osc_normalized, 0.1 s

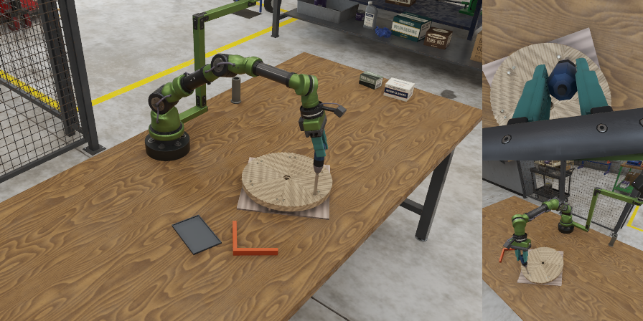R 613 95 223, 27 13 -95, 40 -92 -1, 31. Camera 1272 -1065 1079, -53 63 -57, 76 65 2

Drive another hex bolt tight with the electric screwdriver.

[0.000, 0.000, 0.000, 0.000, 0.000, 0.000, 1.00]
